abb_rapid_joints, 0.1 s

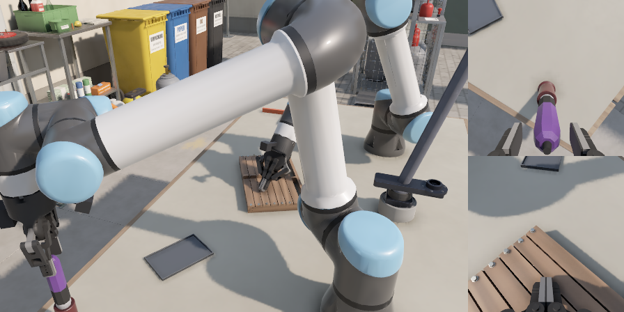R joints 33 25 133 192 68 -30, 383 60 812, 22 59 -77, 94 -34 1, 0. L joints -38 14 94 106 90 -5, 590 670 970, -3 -2 -100, -56 83 0, 50. Camera 72 1046 1454, 34 -82 -47, -93 -38 -2
T_ROB_R: MoveAbsJ [33.3,25.4,133.1,192.1,68.0,-30.5], vmax, fine, tool0;
T_ROB_R: g_MoveTo 0.0;
T_ROB_L: MoveAbsJ [-38.5,14.5,93.6,106.2,90.3,-4.6], vmax, fine, tool0;
T_ROB_L: g_MoveTo 50.3;

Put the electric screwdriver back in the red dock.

T_ROB_R: MoveAbsJ [33.7,27.7,132.6,192.4,68.8,-30.2], vmax, fine, tool0;
T_ROB_L: MoveAbsJ [-38.5,13.2,88.7,99.8,90.3,-4.7], vmax, fine, tool0;
